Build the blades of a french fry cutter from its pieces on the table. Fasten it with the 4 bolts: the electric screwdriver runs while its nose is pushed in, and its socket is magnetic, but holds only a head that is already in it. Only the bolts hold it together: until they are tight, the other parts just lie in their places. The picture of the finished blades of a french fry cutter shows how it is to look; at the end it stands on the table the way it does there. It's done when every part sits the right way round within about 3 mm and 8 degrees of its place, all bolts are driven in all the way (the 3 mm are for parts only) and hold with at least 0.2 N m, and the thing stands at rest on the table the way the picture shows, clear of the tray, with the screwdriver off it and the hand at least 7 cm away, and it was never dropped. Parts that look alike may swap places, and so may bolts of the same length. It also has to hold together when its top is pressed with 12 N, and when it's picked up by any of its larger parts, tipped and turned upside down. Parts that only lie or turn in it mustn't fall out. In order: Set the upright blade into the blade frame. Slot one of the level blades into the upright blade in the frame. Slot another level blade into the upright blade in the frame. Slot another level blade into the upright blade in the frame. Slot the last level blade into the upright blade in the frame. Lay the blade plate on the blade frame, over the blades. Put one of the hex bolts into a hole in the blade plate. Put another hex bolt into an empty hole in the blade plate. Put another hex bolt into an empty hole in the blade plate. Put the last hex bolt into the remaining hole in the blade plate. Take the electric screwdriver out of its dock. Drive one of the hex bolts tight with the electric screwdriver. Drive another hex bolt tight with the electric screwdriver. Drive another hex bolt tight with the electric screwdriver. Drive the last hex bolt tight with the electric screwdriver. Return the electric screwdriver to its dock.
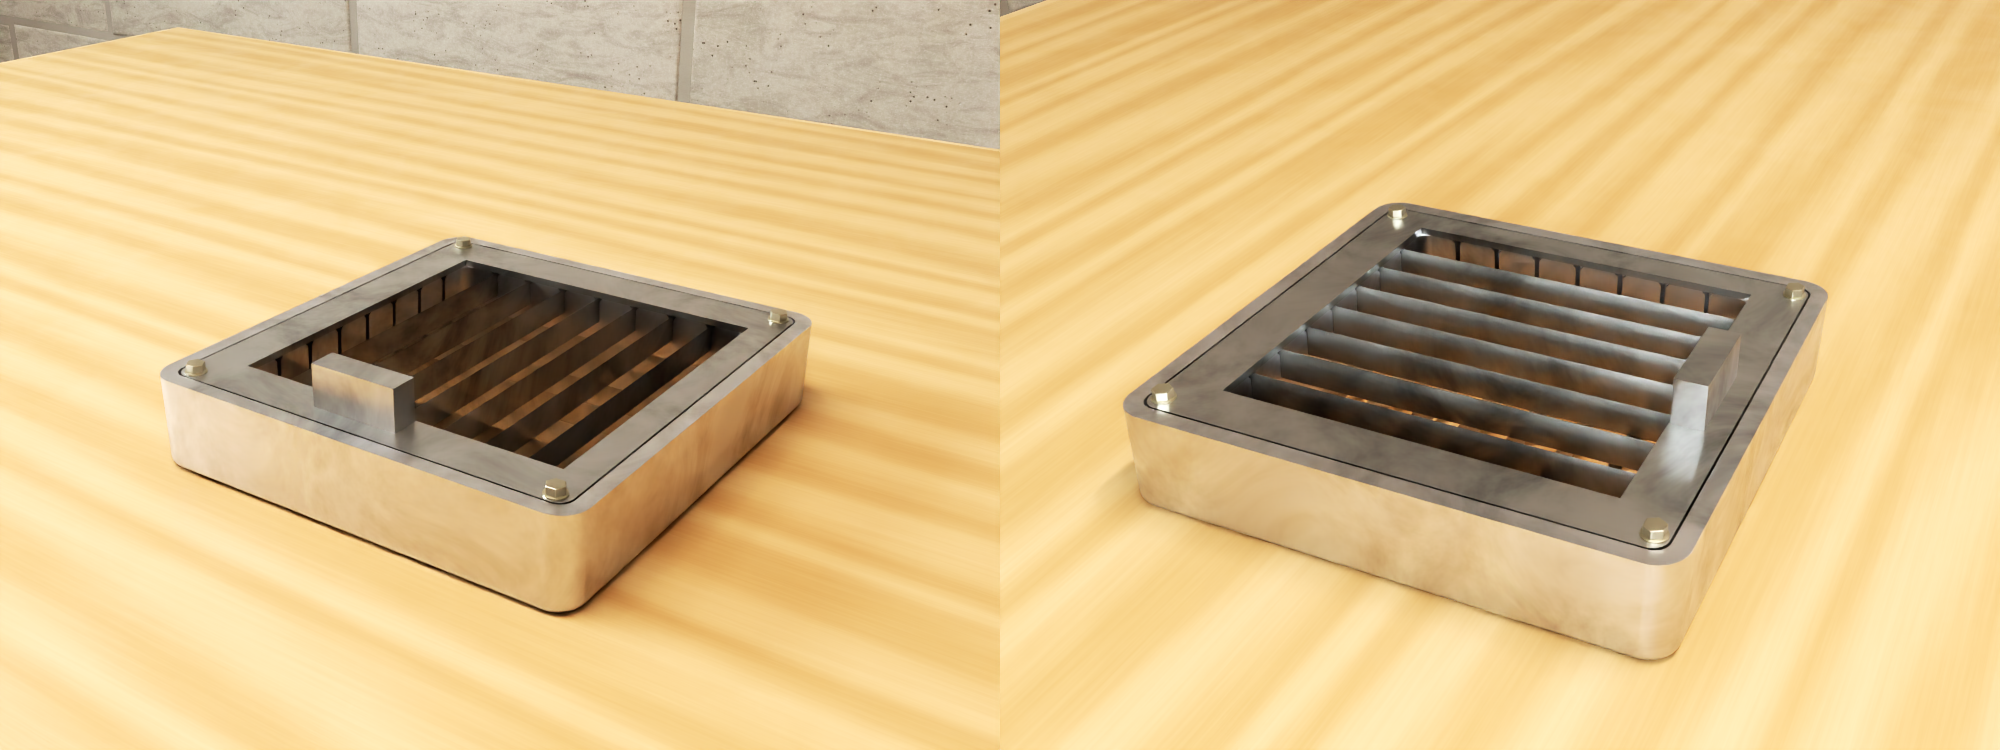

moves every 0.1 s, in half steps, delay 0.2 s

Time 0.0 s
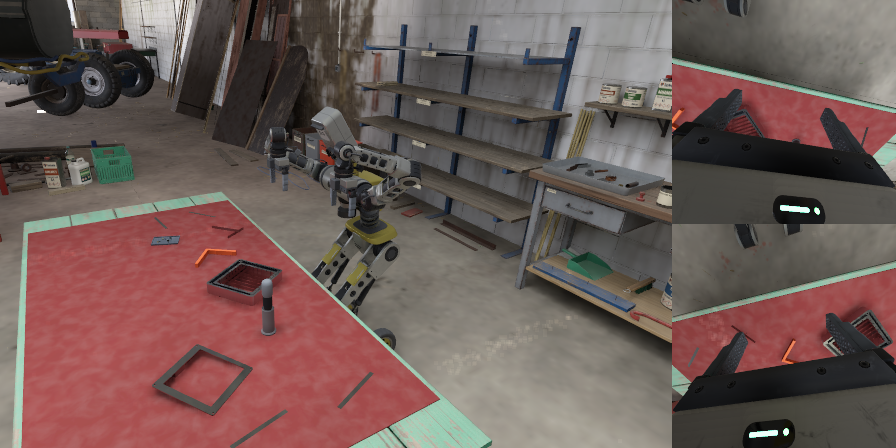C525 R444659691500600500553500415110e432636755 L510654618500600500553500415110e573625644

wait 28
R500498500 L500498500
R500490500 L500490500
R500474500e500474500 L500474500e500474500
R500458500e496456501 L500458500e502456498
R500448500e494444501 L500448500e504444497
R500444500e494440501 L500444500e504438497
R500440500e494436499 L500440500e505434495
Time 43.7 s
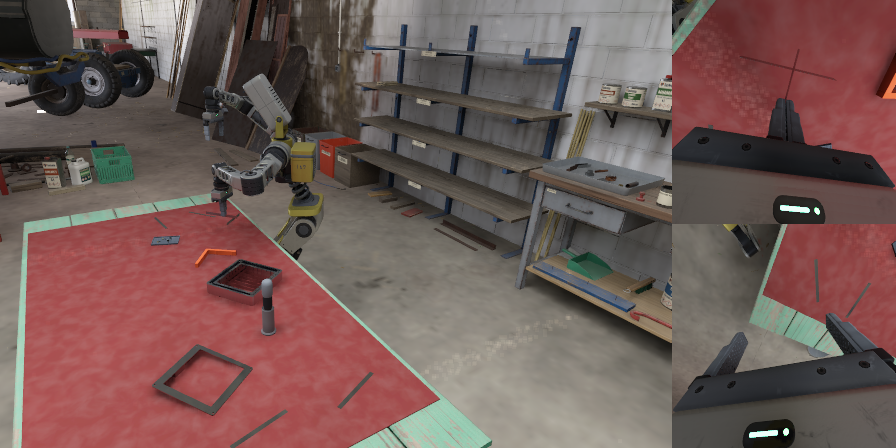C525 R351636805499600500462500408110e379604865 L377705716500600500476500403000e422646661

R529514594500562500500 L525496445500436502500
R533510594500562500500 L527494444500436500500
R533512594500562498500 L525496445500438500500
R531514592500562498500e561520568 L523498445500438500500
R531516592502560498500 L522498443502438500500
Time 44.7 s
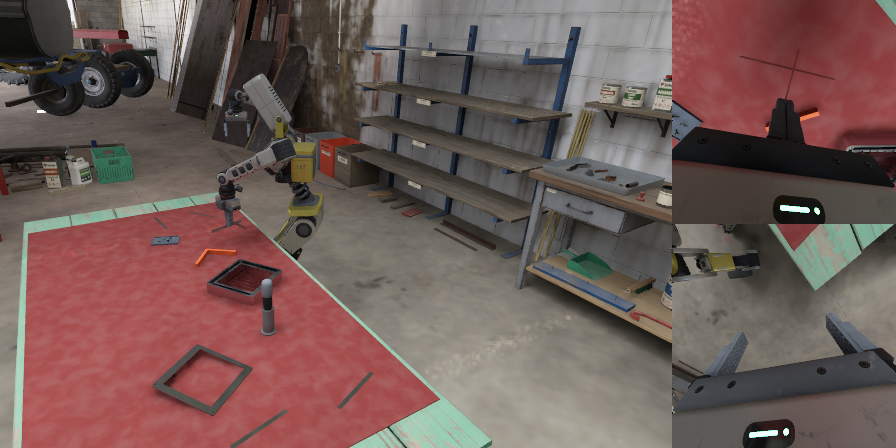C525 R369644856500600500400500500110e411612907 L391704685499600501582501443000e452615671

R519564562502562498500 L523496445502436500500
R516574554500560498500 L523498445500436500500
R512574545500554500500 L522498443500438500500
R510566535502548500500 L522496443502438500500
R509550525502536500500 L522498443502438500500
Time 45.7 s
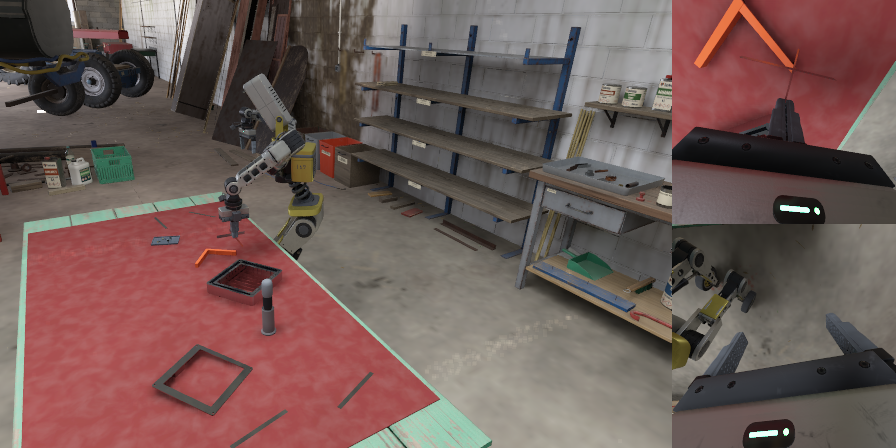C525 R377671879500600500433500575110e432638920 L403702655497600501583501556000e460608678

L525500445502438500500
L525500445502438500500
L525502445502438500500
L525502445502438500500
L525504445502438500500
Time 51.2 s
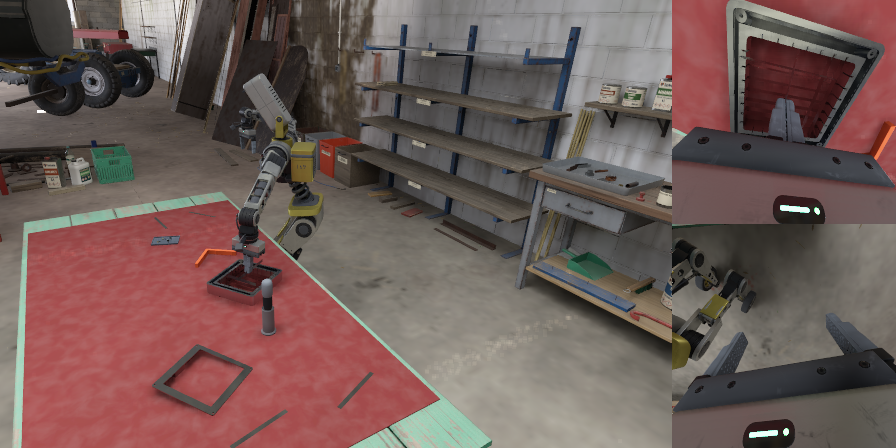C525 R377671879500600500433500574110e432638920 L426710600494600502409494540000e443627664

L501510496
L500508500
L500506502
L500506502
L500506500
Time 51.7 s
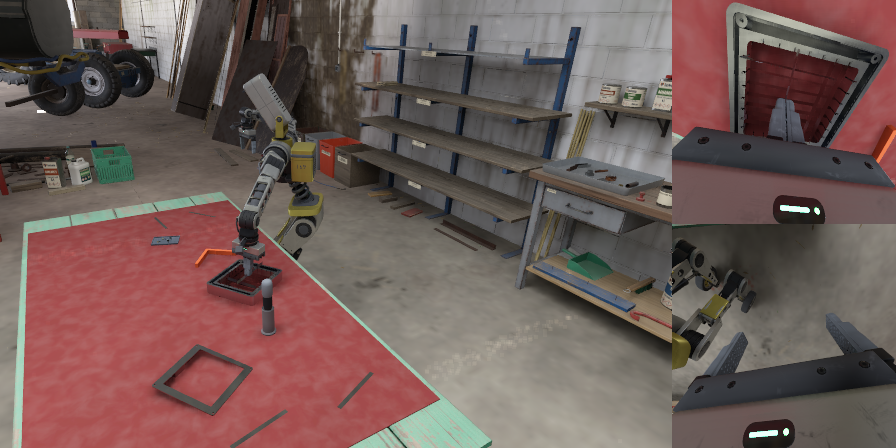C525 R377671879500600500433500574110e432638920 L426713599494600502409494540000e442630663

hold
L498504500
L500504500
L502504500
L504504497
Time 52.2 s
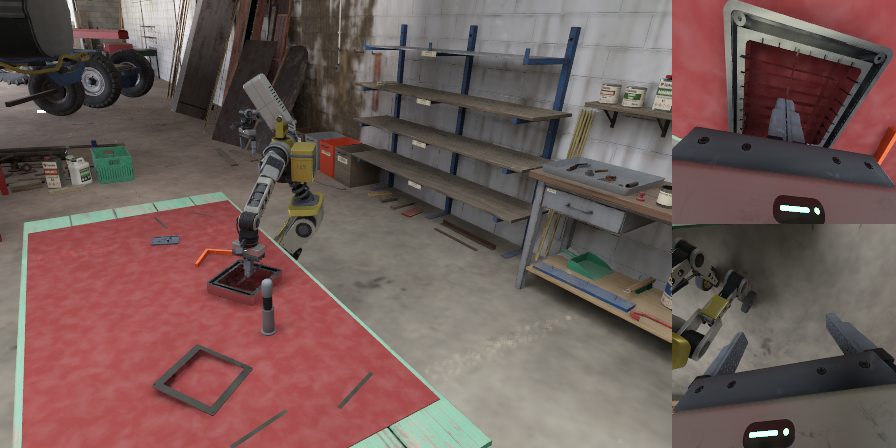C525 R377671879500600500433500574110e432638920 L426714599494600502409494540000e442631663

L504504499
L502504500500498498500
L502506500
L502508500497500496500
L502508500497500494500
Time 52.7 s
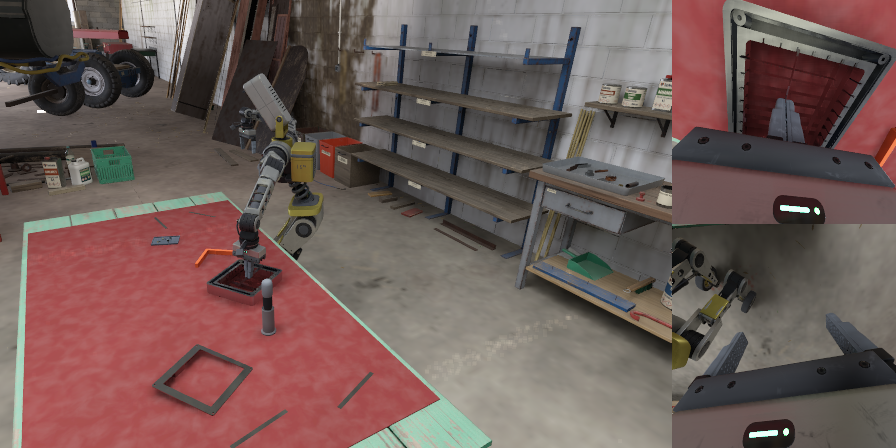C525 R377671879500600500433500574110e432638920 L426715599494600502409494540000e441631663

L500508500497500492500
L500508498
L500508500499498496500
hold
L500504502
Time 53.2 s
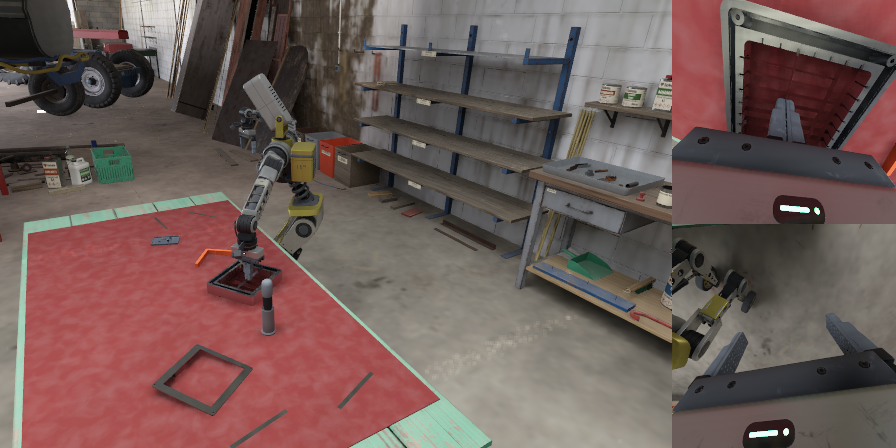C525 R377671879500600500433500574110e432638920 L426717599499600500409499540000e440631663

L500504500
L500506500
L500508500
L500512500
L502514500
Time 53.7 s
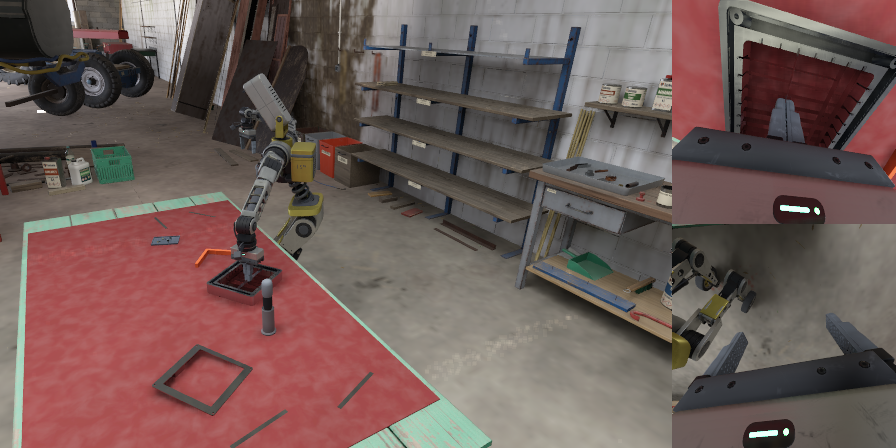C525 R377671879500600500433500574110e432638920 L426718599500600500408500540000e440632662

L502516500
L502518500
L502520500
hold
hold
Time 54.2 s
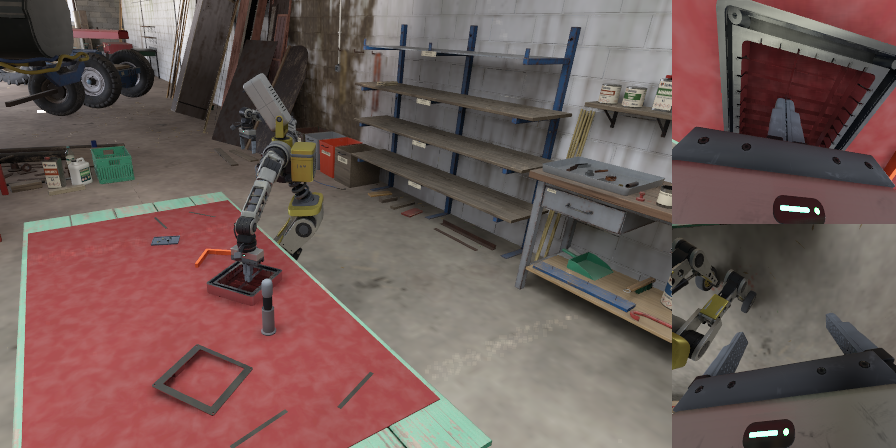C525 R377671879500600500433500574110e432638920 L426719599499600500408499540000e439633662

hold
hold
hold
hold
hold
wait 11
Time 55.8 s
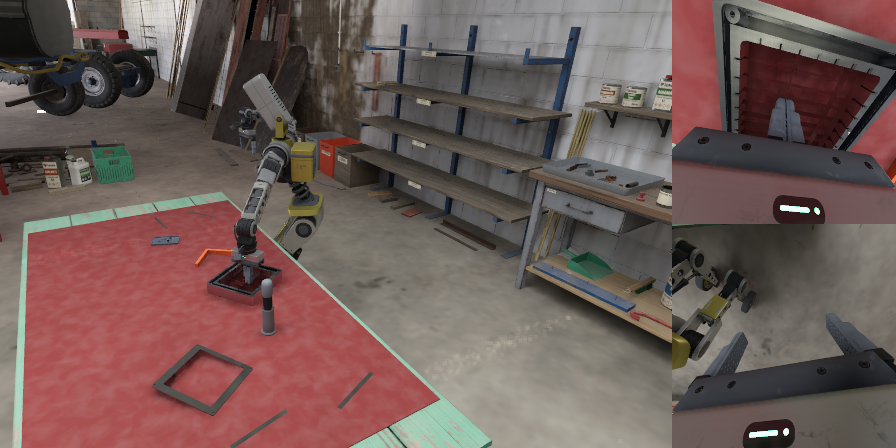C525 R377671879500600500433500574110e432638920 L426721599499600500408499540000e439633662

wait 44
L502506500500500498514
L502506500500500498510
L498504500500500500500
hold
hold
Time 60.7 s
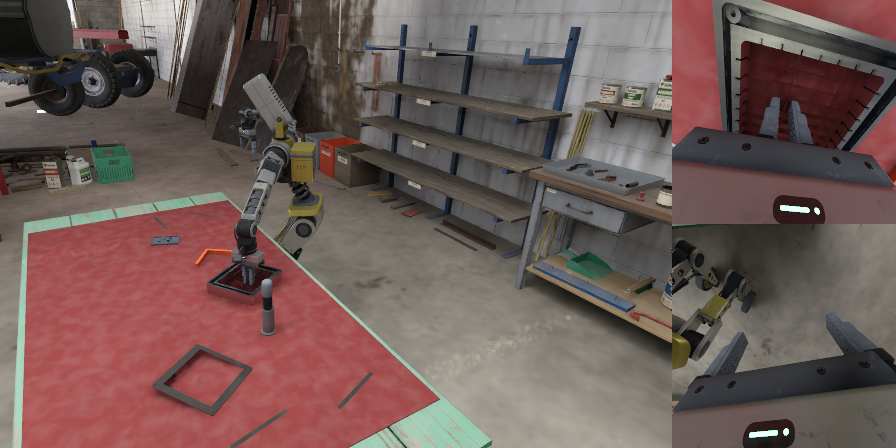C525 R377671879500600500433500574110e432638920 L427722599500600500408500540010e439634662

L500488500
L500474500
L502456500
L502444502500500500540
L502450502500500500540
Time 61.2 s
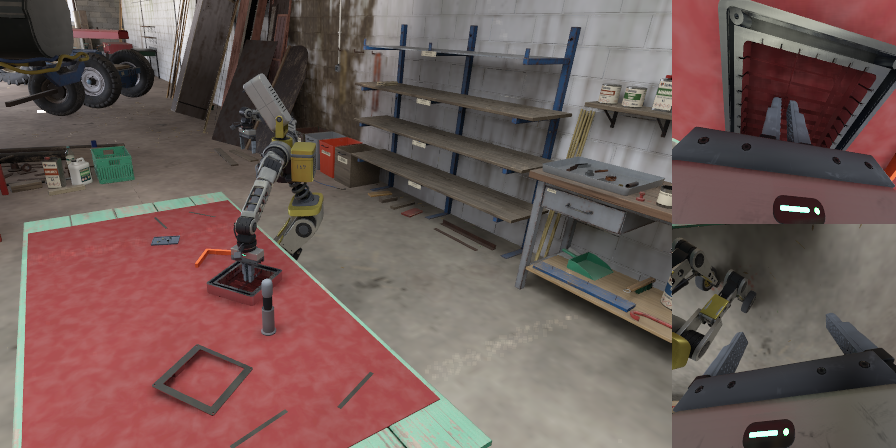C525 R377671879500600500433500574110e432638920 L426718599500600500408500540010e439632662

L500464502500500500532
L498482500
L500492500
hold
hold
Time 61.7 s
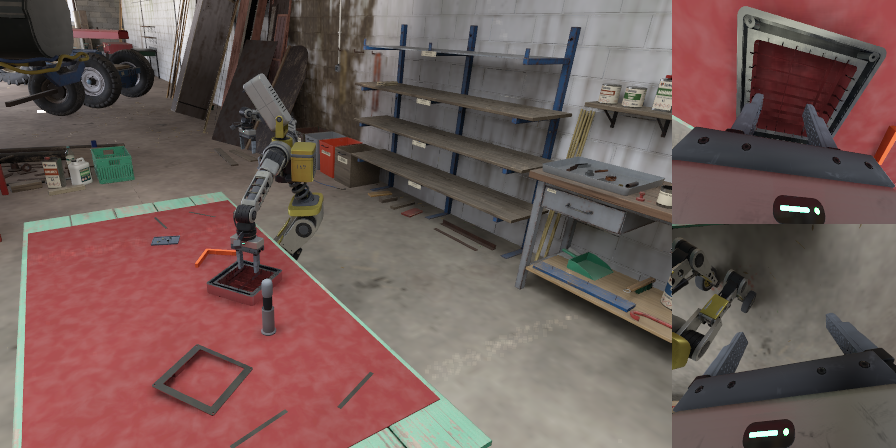C525 R377671879500600500433500574110e432638920 L427708599500600499408500540057e442625664

hold
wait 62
L497500505500508500500
L494500511500518500500
L489498520500534500500
L485496529500548500500
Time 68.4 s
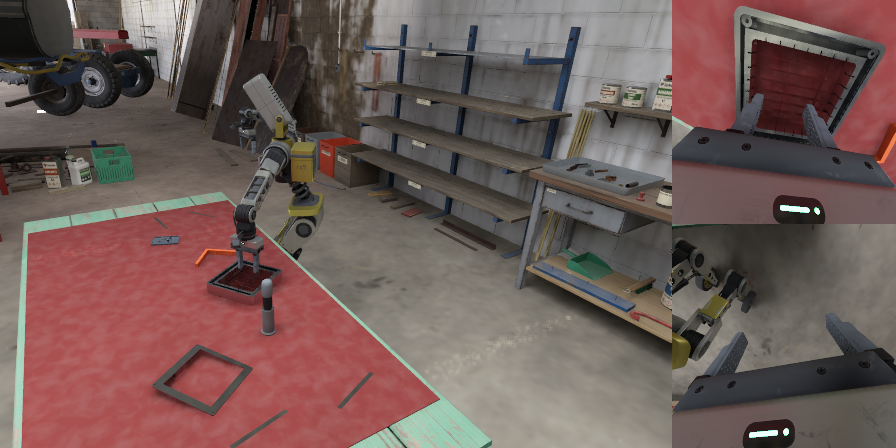C525 R377671879500600500433500574110e432638920 L426708600500600499410500544057e442625664

L480498536500558500500e523482512
L477498541502562500500
L475498543502564500500
L477498543500564500500
L477498541500564500500
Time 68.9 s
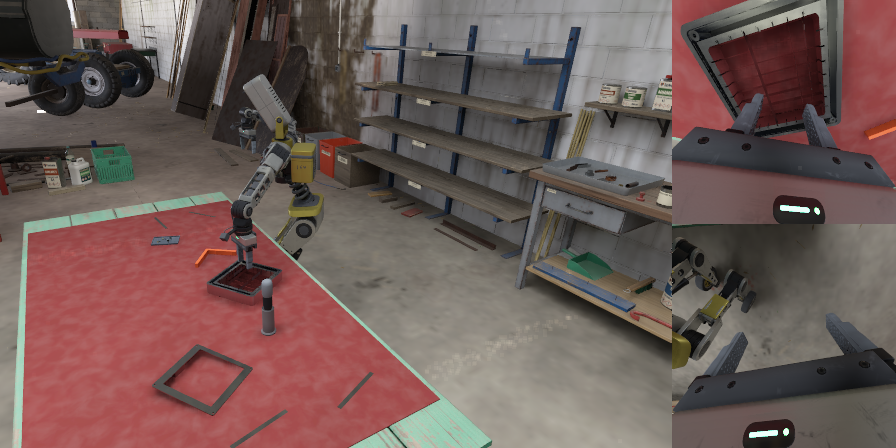C525 R377671879500600500433500574110e432639920 L421707609500600500442500582057e447620667

L477496541500564500500
L479498542502562500500
L479498540502562500500
L479498540500564500500
L477498543500564500500
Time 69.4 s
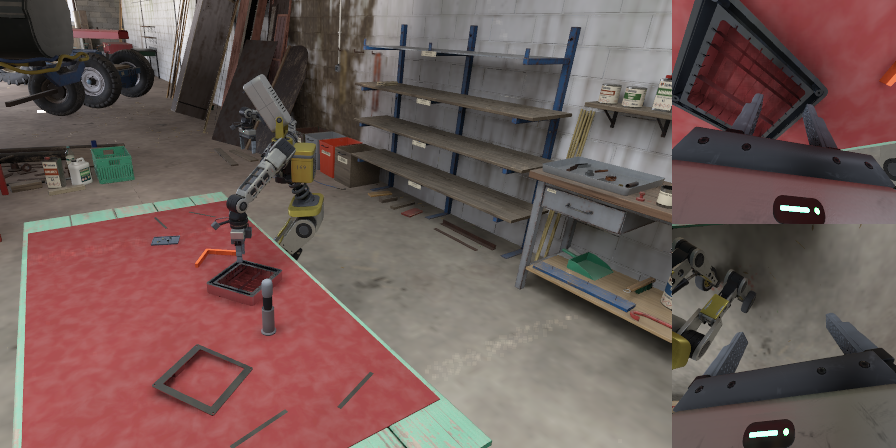C525 R377671879500600500433500574110e432639920 L415707621500600500499500600057e451615671

L477498543502562500500
L479498540502562500500
L477498541500564500500
L477498541500564500500
L479496540500564500500
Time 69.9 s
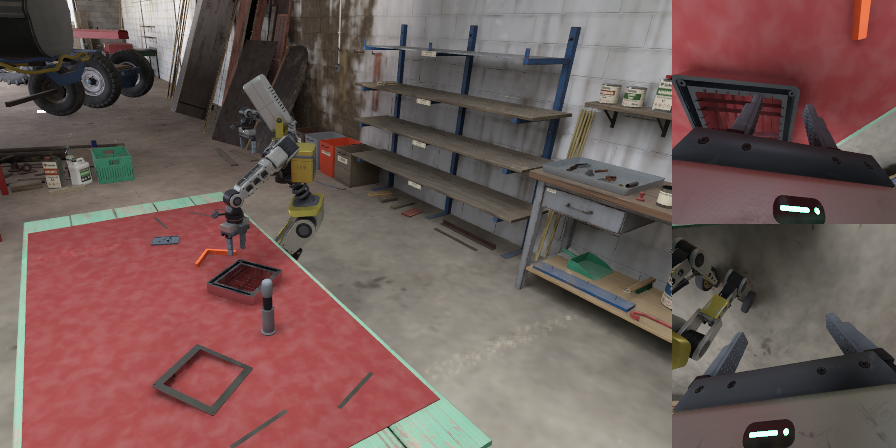C525 R377671879500600500433500574110e432639920 L409706632501600500557500582057e454613673

L479496540502564500500e514506499
L477496543502562500500
L475498543500562500500
L477498541500564500500
L479498540502564500500
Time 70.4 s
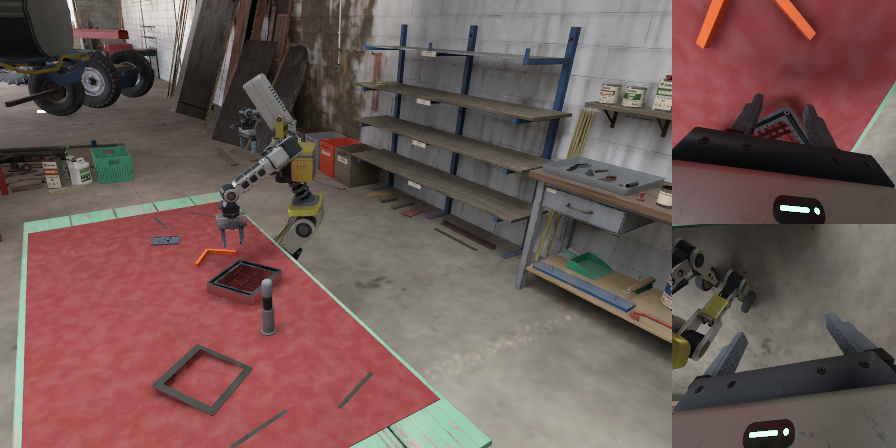C525 R377671879500600500433500574110e432638920 L403705643501600500594500535057e457614673

L477498541502564500500
L477496543500562500500
L477496543500562500500
L479498542500564500500
L479498540500564500500
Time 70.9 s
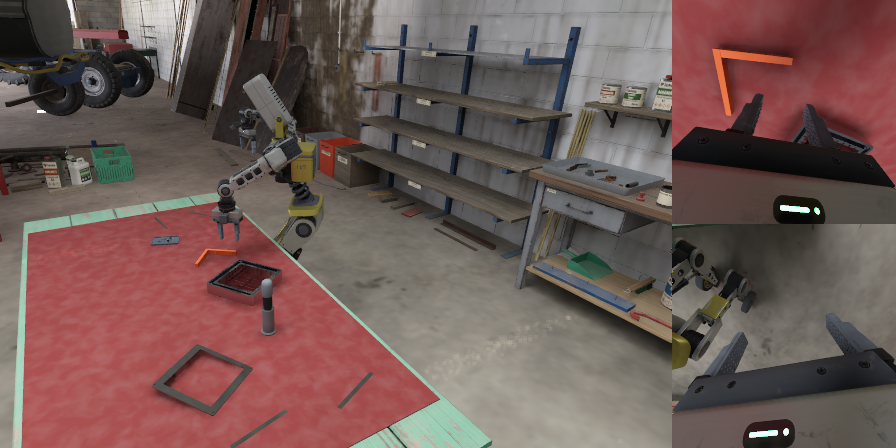C525 R377671879500600500433500574110e432638920 L397704655501600499597499475057e457615673

L479498540500564500500
L479496540502562500500
L479494540502562500500e494518491
L479494540500564500500
L479496540500564500500
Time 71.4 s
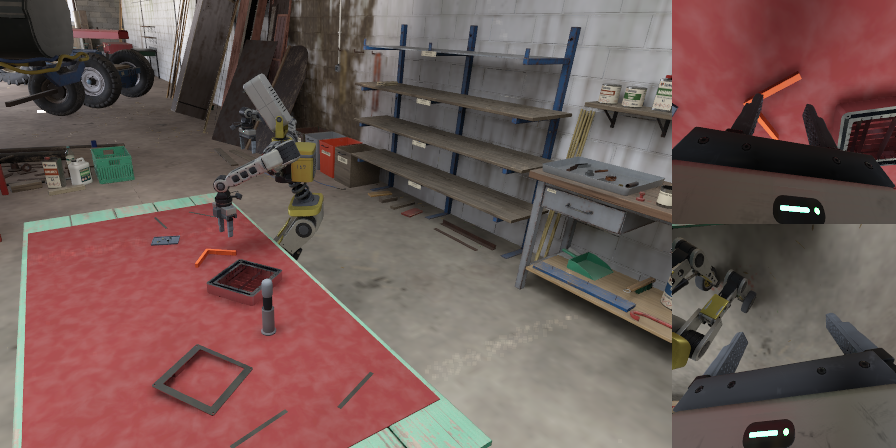C525 R377671879500600500433500574110e432638920 L392704665500600499570499428057e456616671

L477498541500564500500
L474498545500562500500
L471500554500560500500
L467502565502560500500
L463506574500554500500
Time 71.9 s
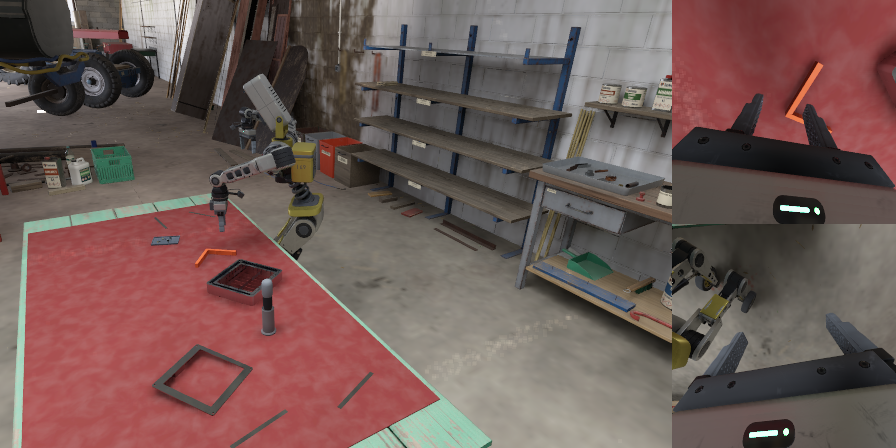C525 R377671879500600500433500574110e432639920 L385702678500600499510499401057e452621668

L456510581500544500500
L455512585500532500500
L455514587500520500500
L455516589500512500500
L453516588
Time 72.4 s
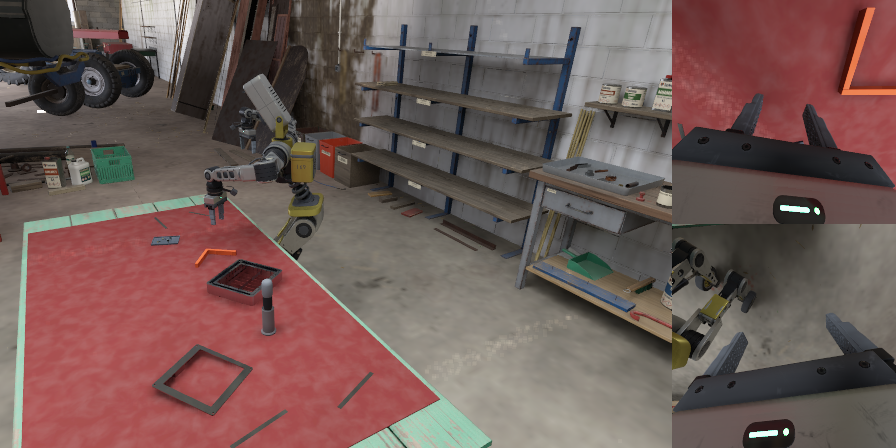C525 R377671879500600500433500574110e432639920 L373705699500600499469499405057e435633662

L451516588e397596525
L451516590
L455518589
L455518587e408566555
L455516587
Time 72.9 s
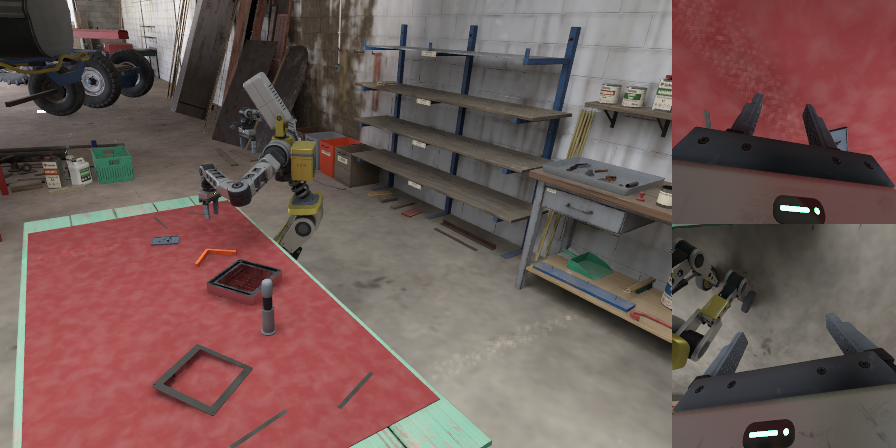C525 R377671879500600500433500574110e432637920 L361709724500600499466499406057e408660666

L455516587
L453516588e425518566
L451516588
L451514588e434500571
L453516590e440494574
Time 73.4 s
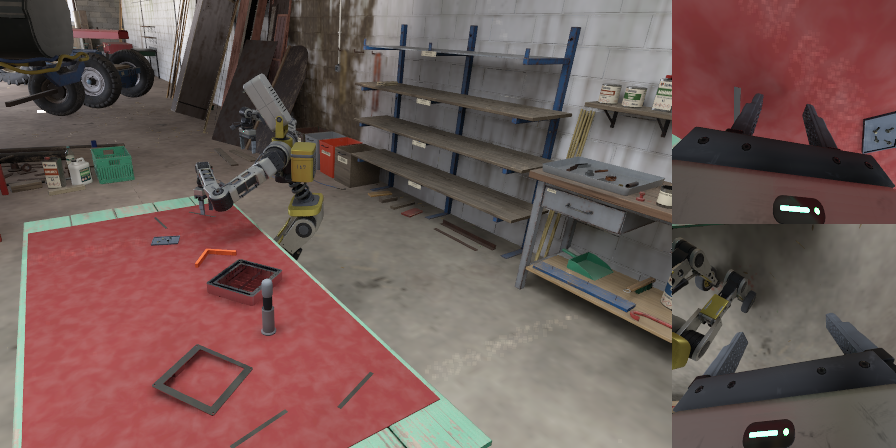C525 R377671879500600500433500574110e432638920 L348714748500600499466499406057e384673684

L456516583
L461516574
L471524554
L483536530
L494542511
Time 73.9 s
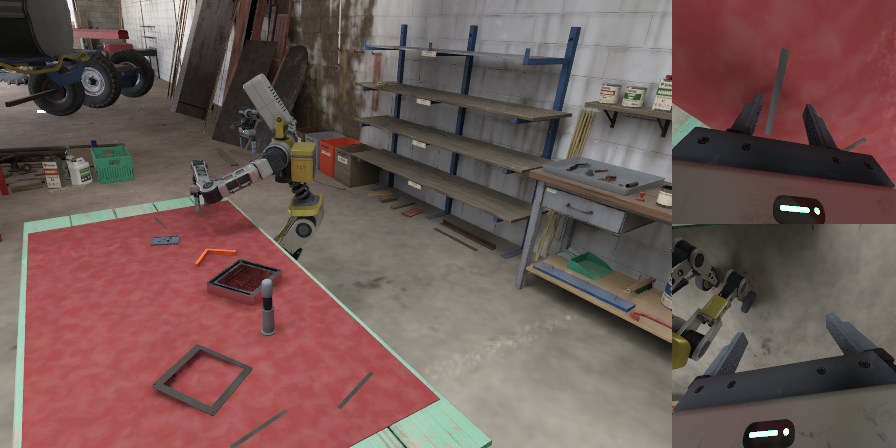C525 R377671879500600500433500574110e432638920 L336718770500600499466499406057e369673705

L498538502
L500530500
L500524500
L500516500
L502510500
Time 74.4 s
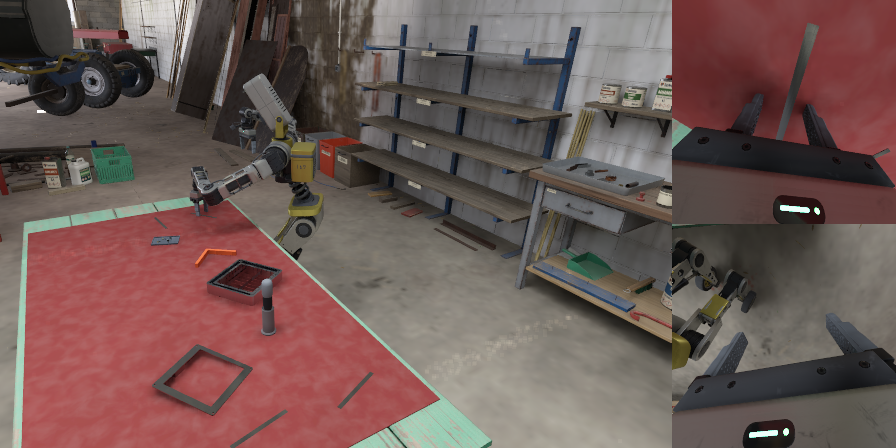C525 R377671879500600500433500574110e432638920 L335728772500600499466499406057e369676709

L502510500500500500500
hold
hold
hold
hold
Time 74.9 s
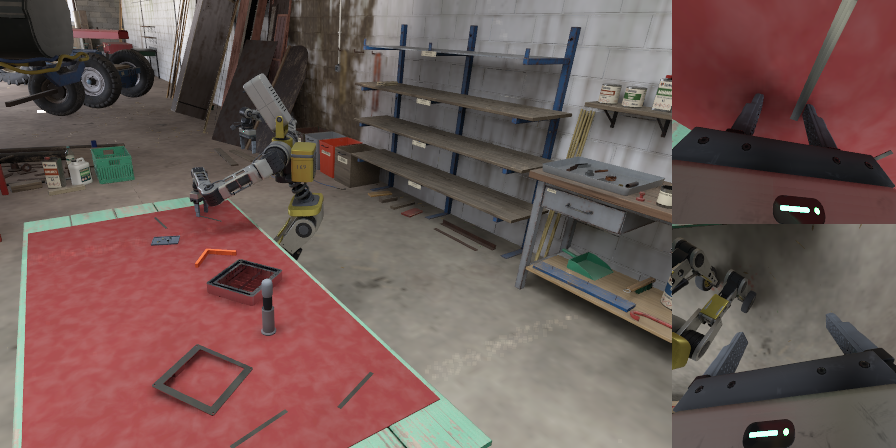C525 R377671879500600500433500574110e432638920 L335728772500600500465500406056e369677709

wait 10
L502506498
L503500495
L508496490500504500500
L519494482500508500500
L526496475500508500474
L530498472500508500500
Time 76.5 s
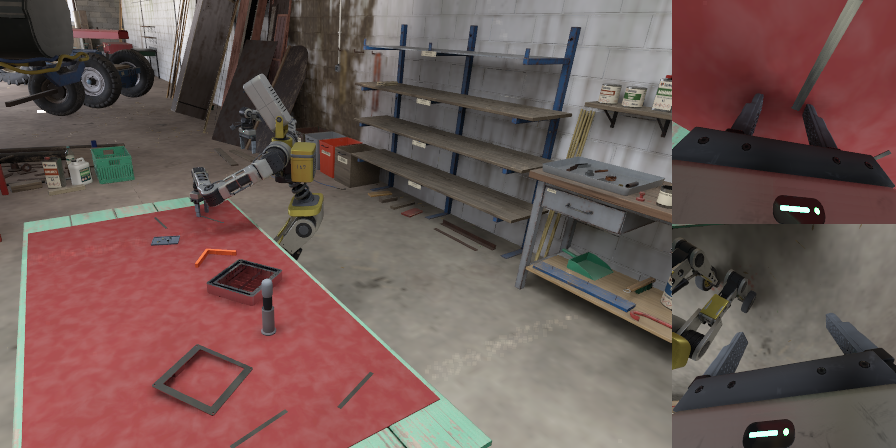C525 R377671879500600500433500574110e432638920 L336727771500600500463500407057e369677708

L530500472500510500500
L530500472500510500500
L530500472500510500500
L530500474500510498500
L530500476500510498500
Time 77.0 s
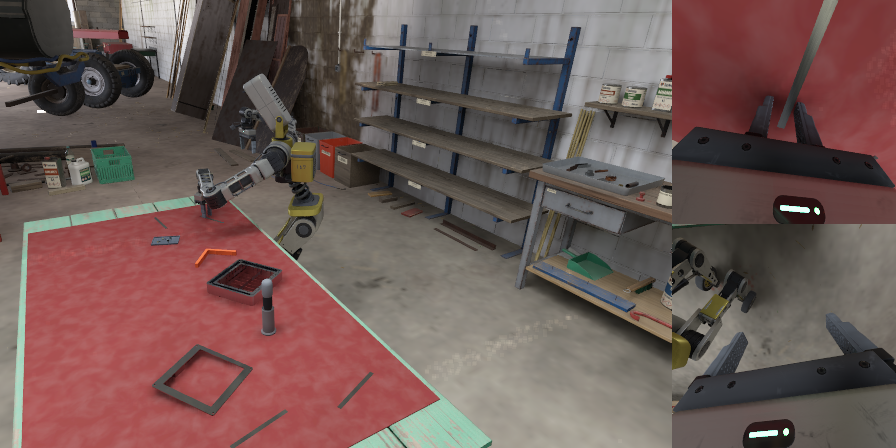C525 R377671879500600500433500574110e432638920 L344727763499600500456500410031e374676699

L526502477500508500500
L519506482500506500500
L508512490
L502514498
hold
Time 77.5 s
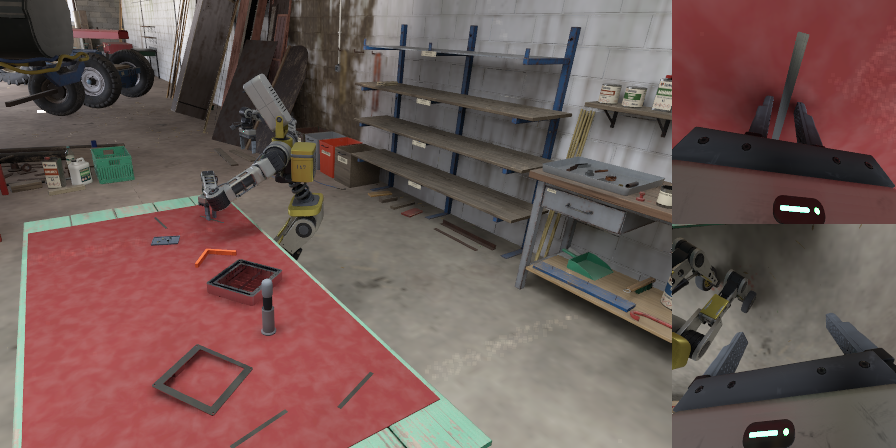C525 R377671879500600500433500574110e432638920 L350728758500600500449500414031e379675691

L500512500500500500488
hold
hold
hold
L502512500500500500491
hold
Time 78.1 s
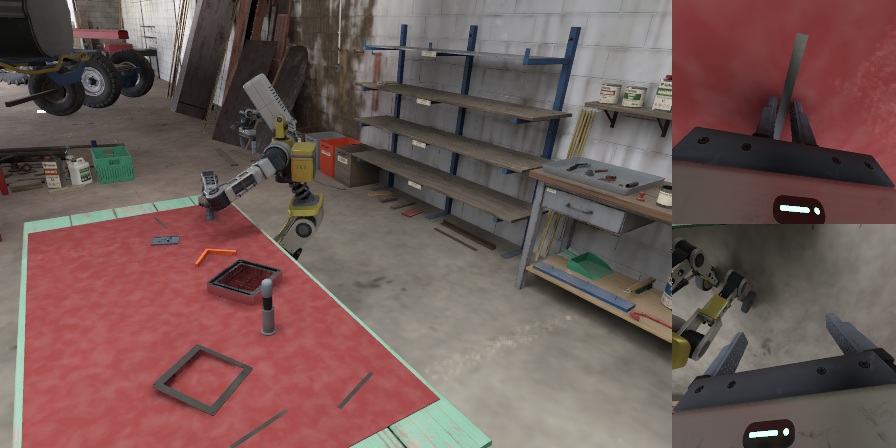C525 R377671879500600500433500574110e432638920 L350728758499600500449500414020e379675691

L500512500500500500494
hold
hold
L500500500
hold
L498502500
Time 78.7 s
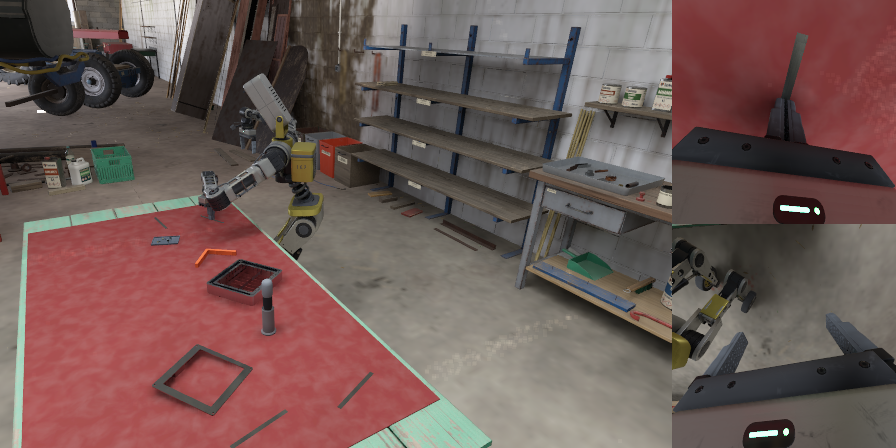C525 R377671879500600500433500574110e432638920 L350728758499600500448500414003e379675691

hold
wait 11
L500502500
L500502500500500500512
hold
L500502500500500498512
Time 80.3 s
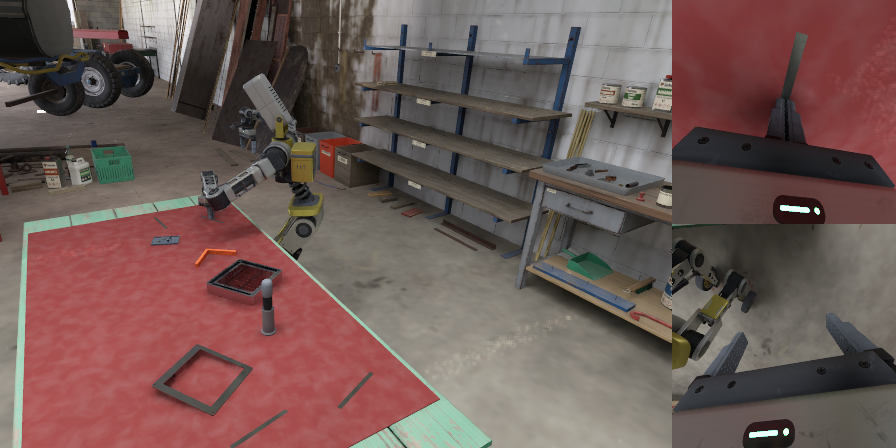C525 R377671879500600500433500574110e432638920 L350728758499600500449500414002e379675691

L500504500
L500510500500500500504
L500512500
L500514498500500500488
hold
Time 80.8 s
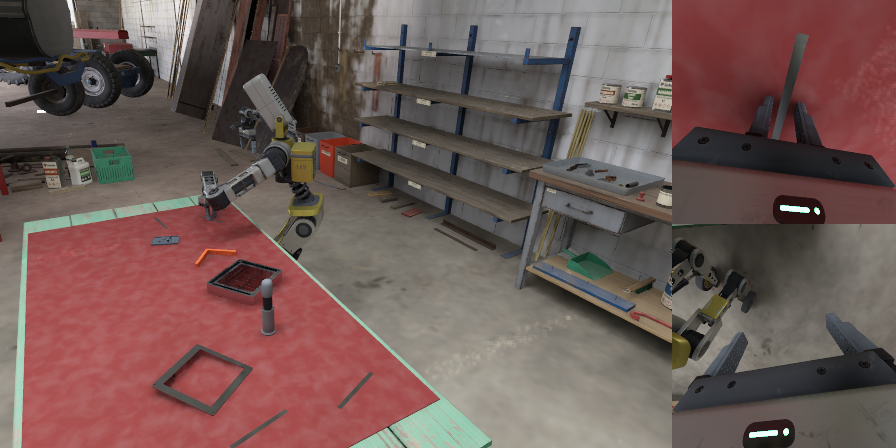C525 R377671879500600500433500574110e432638920 L350728758500600500448500414030e379675691

hold
L500514498500500500492
hold
L500514498500500500493
hold
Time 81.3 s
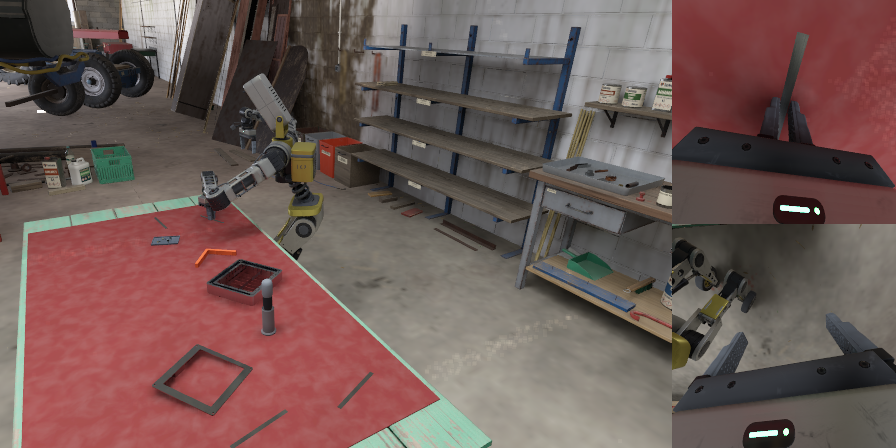C525 R377671879500600500433500574110e432638920 L350728758500600500448500414013e379675692

hold
hold
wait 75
L502514498500500498527
L508514499
L516512499
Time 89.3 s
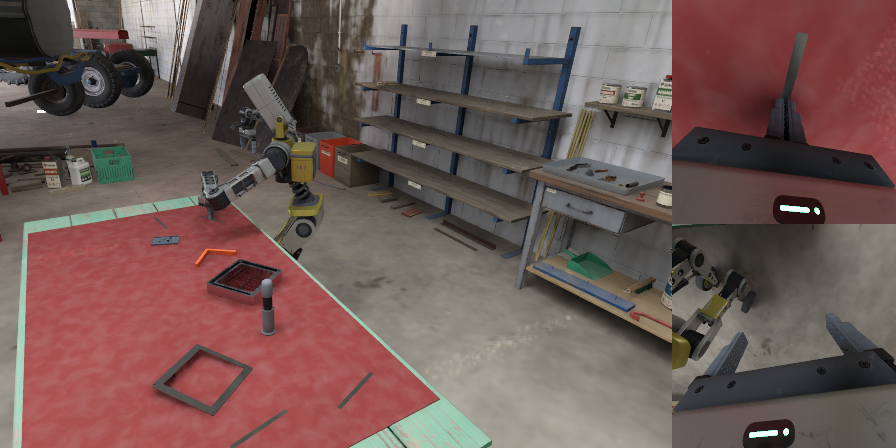C525 R377671879500600500433500574110e432638920 L350728758499600500448500414003e379675691

L526510487498498498500
L543510480
L552510474
L550510475
L540510483497500496500
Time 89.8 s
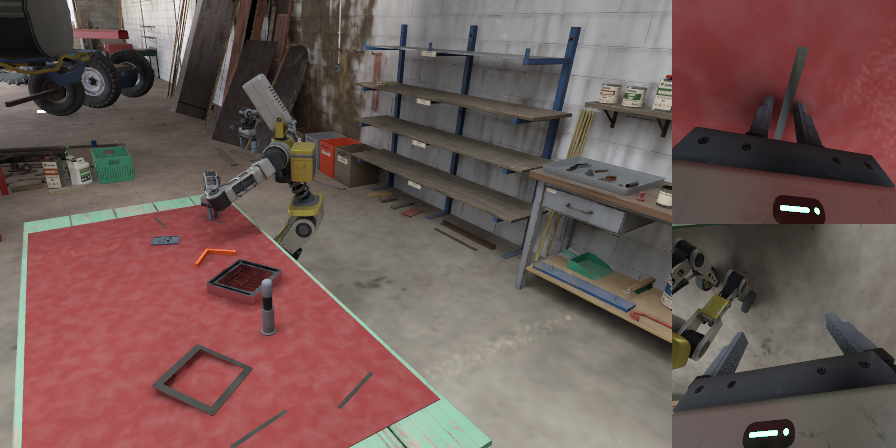C525 R377671879500600500433500574110e432638920 L354728757499600501449500414030e381675689

L530510497497496496500
L524510512497486496500
L525510526499476496500
L521510537500470498500
L514510544500466498500
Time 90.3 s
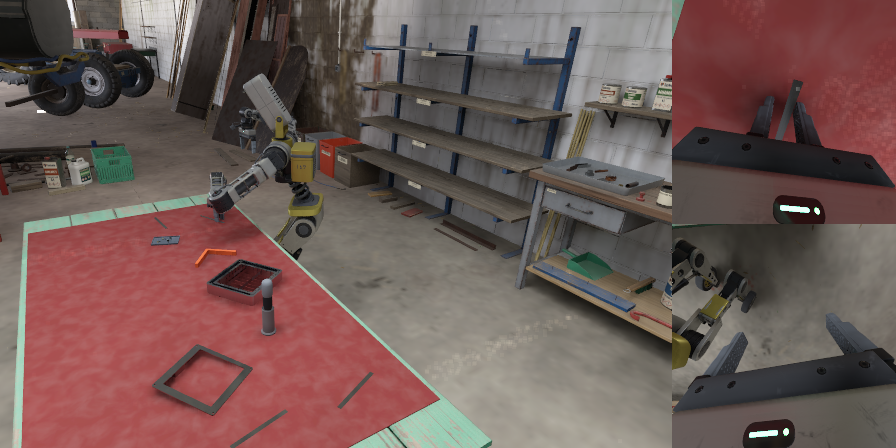C525 R377671879500600500433500574110e432638920 L361728754498600500452499412029e384675686

L511510549502462498500
L507510552502462500500
L504510554502462500500
L499508551500462500500
L494508548500462502500
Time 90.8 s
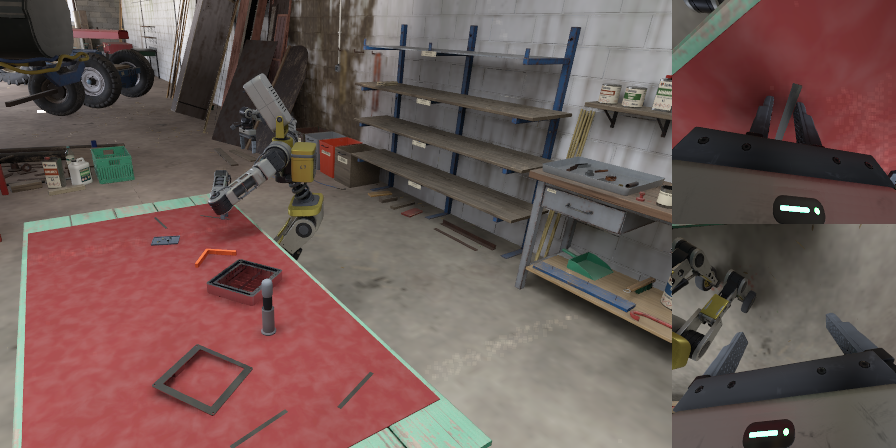C525 R377671879500600500433500574110e432638920 L365728764500600500484500401028e380681694

L492508544500464502500
L490500534500472500500e481498530
L492488522500482500500
L493480507500482500500e485478505
L489482498500478500540e487472494
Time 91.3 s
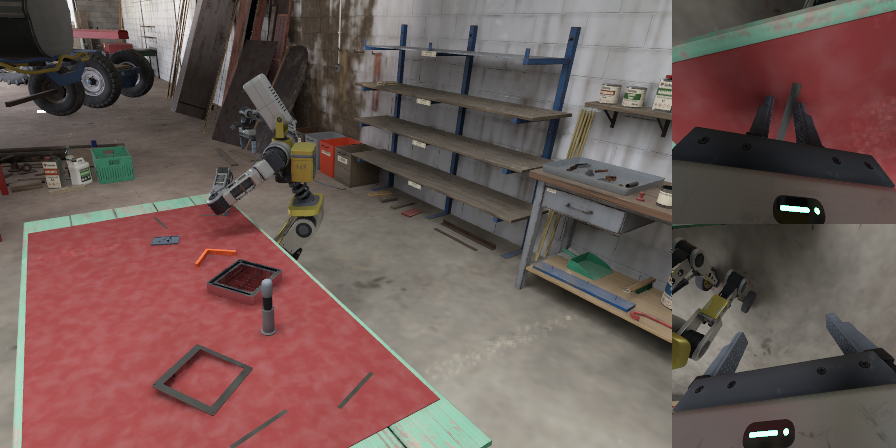C525 R377671879500600500433500574110e432638920 L365728776500600500515499401030e375684706

L484490493500472502540
L484498491500466500540
L484500491500462500520
L482500491500462500500
L482500491500464500500
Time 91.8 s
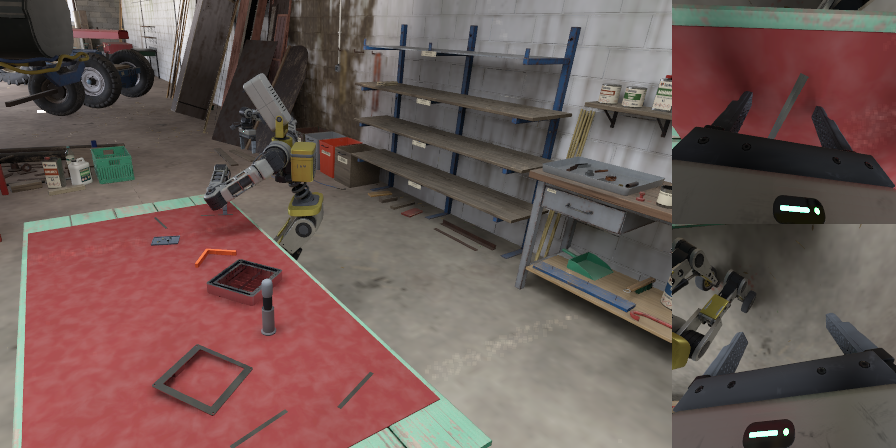C525 R377671879500600500433500574110e432638920 L361725776500600500538500408087e373680705

L482500493500464500500
L482498493500464500500
L484498493500464500500
L484500491500464500500
L484500491500464502500
